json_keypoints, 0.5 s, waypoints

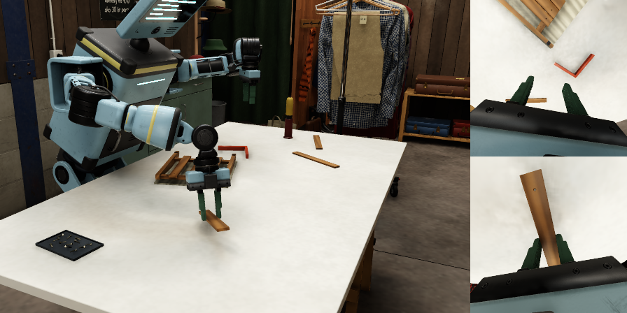R 624 -396 825, 17 -15 -97, 76 64 4, 30. L 434 289 1019, 0 0 -100, -71 71 0, 57. Base. Camera 1149 -1393 1328, -40 87 -29, 91 42 2
{"right": {"points": [602.6, -378.1, 942.2, 604.6, -411.8, 824.4, 642.4, -379.8, 826.4]}, "left": {"points": [433.7, 289.4, 1138.6, 406.5, 316.8, 1018.6, 461.3, 262.2, 1018.6]}, "base": [0.0, 0.0, 0.000]}

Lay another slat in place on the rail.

{"right": {"points": [531.7, -290.8, 957.3, 582.3, -359.5, 870.2, 613.4, -330.3, 875.9]}, "left": {"points": [433.9, 289.4, 1138.6, 406.7, 316.8, 1018.6, 461.5, 262.2, 1018.6]}, "base": [-0.1, 0.1, 0.000]}
